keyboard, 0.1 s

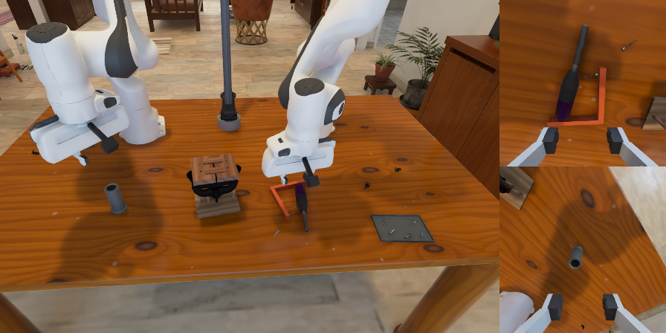R -371 428 574, -1 100 1, -59 0 -80, 45. L 139 558 639, 0 100 0, -96 0 -26, 54. Camera 669, 1 63 78, 100 -1 0

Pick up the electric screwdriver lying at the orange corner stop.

L> d6 f7 e3
